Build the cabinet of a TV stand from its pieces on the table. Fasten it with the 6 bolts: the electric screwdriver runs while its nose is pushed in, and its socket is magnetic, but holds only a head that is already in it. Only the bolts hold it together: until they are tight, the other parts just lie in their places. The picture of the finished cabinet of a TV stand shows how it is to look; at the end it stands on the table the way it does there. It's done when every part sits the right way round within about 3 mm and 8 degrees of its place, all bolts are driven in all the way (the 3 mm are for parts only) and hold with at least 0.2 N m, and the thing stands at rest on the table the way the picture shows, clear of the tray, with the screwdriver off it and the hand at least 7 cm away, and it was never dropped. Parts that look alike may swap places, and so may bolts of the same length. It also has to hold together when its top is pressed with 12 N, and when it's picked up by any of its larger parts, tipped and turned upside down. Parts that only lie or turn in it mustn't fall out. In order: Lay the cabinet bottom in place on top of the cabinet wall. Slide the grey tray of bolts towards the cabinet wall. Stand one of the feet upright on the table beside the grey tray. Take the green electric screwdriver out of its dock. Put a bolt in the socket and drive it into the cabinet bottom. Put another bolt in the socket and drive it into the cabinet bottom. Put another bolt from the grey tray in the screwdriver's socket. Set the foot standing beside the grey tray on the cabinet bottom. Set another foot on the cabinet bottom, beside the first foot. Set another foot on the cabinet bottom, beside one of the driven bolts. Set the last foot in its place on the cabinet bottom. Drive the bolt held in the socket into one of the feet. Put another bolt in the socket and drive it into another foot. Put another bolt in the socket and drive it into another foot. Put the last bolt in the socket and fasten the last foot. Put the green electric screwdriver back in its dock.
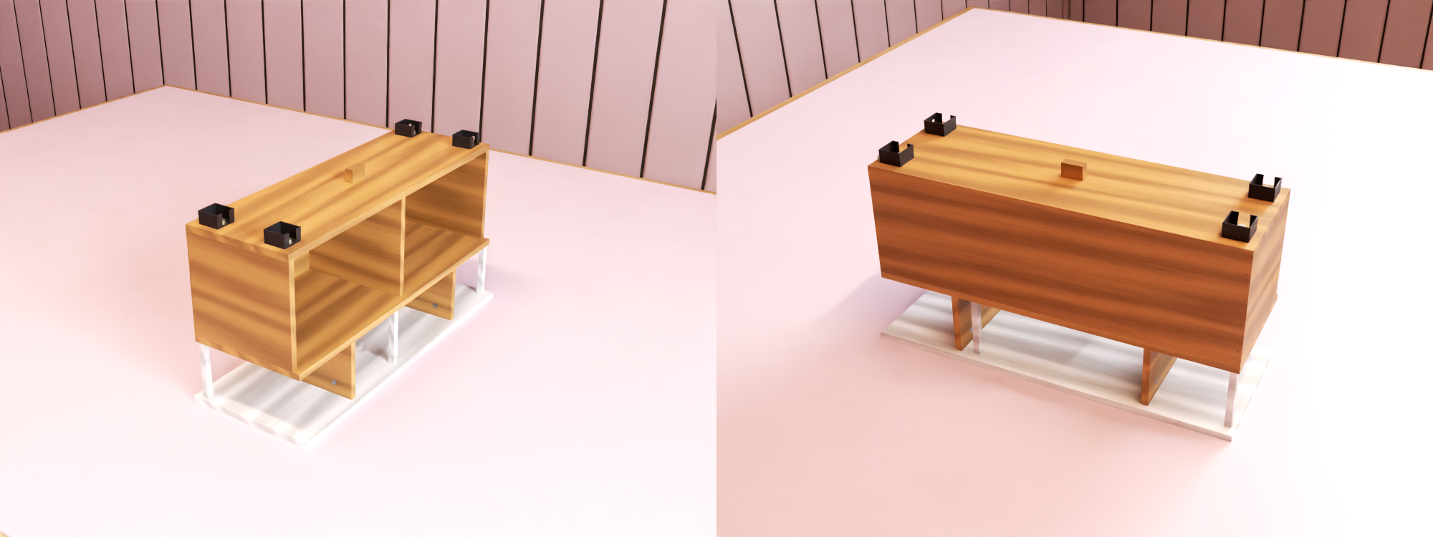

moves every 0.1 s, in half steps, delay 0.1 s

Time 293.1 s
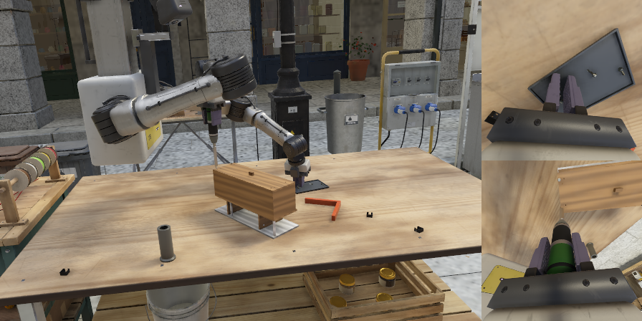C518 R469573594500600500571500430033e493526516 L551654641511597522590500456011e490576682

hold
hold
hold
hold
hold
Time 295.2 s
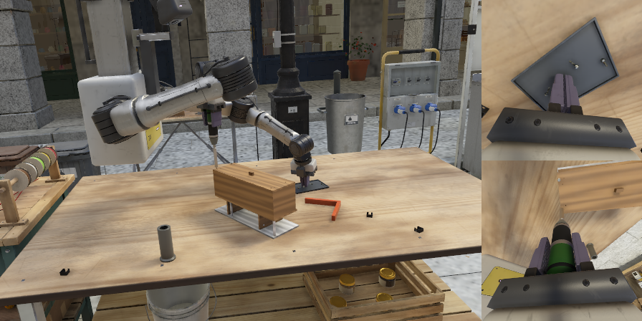C518 R469574594501600500571500430033e493527516 L557653636511597522590500456002e493577675

R499502501 L504510496500502500514
L501506501500500500507
R499506499 L500502500500500500500
R499508499
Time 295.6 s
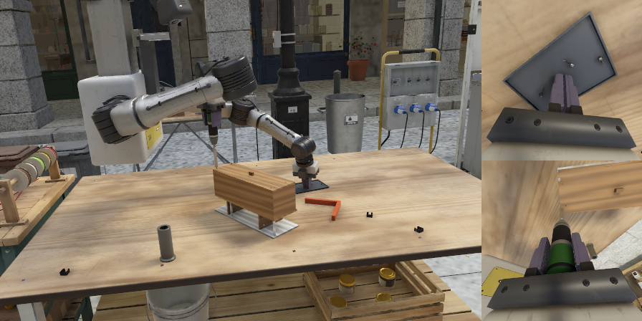C518 R469574594501600500571499430033e493527516 L558654635511597522589500455002e493578672

R499508501
R499508499
R499510499
L497504500490500504500
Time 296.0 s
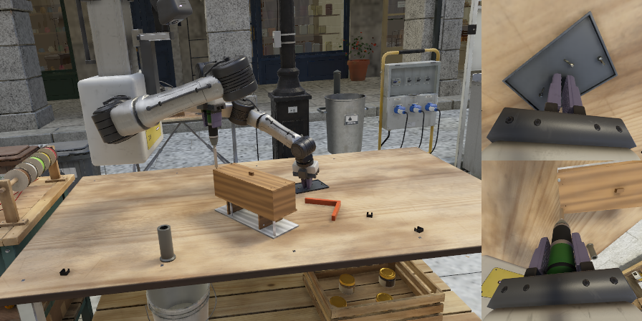C518 R469575594501600500571500430033e493527516 L558654635511597522589500455007e493578672

R500508500 L497504500479500510500
L497506500472500515500e493508513
R497508500 L500506500472500515500
L501506499482500510500
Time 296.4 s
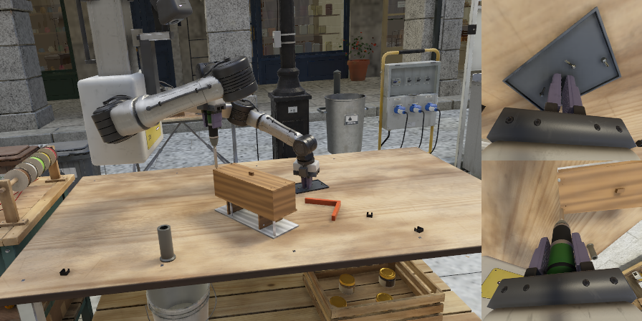C518 R469575594500600500571500430033e494527516 L558655635504600507589500455007e492580674

R500508497 L500506500
R500508500
R499508501
R497508500
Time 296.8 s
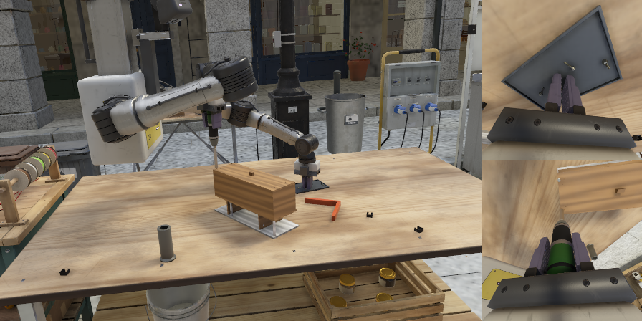C518 R469576594500600500571500430033e494527516 L558655635500600501589500455007e492581674

R497508497
R500508497
R501508501
R499508501
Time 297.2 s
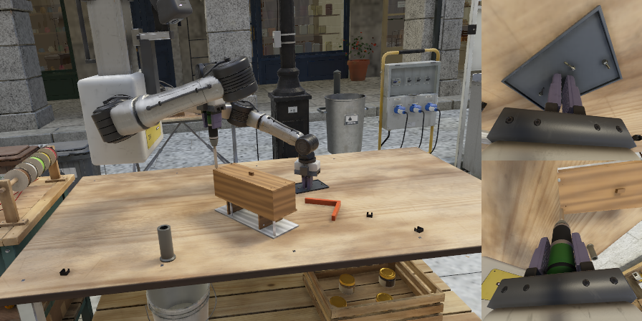C518 R469576594501600501571500430033e494527516 L558655635500600501589500455007e492581674

hold
hold
R499508499
hold
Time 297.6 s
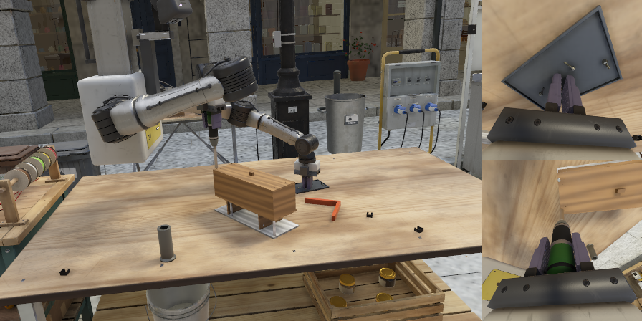C518 R469576594501600500571500430033e494527516 L558655635500600501589500455007e492581674

hold
hold
R499508499
hold
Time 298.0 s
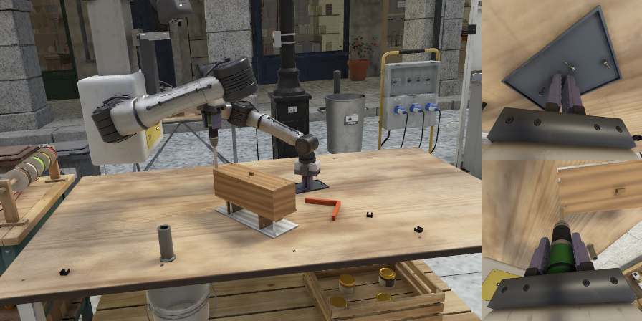C518 R469576594501600500571500430033e494528516 L558655635500600501589500455007e492581674

hold
R500508500
R500510500
hold
